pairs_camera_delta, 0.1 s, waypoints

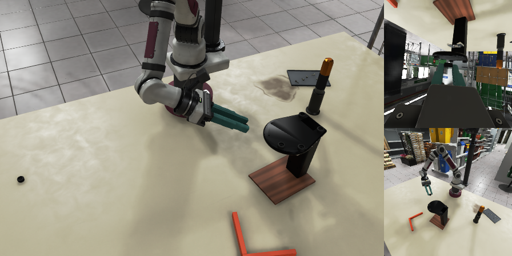R 124 -10 932, 90 33 30, 1 -69 72, 18. Camera 871, 2 -72 -69

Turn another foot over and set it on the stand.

position x=+6 y=+0 z=+0 rotation rx=+0.0 ry=-0.3 rz=+0.2 grip=-4
